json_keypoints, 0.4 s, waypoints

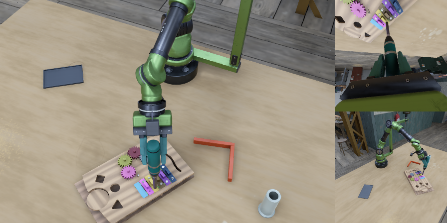R 505 159 196, 50 26 -83, -46 89 0, 37. Camera 936 397 993, -57 -26 -78, -42 91 0
{"arm": {"points": [445.3, 128.7, 294.9, 518.3, 134.1, 195.7, 492.2, 184.6, 195.5]}}

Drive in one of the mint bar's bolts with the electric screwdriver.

{"arm": {"points": [441.5, 138.9, 295.2, 508.6, 149.5, 195.8, 502.5, 168.7, 195.7]}}
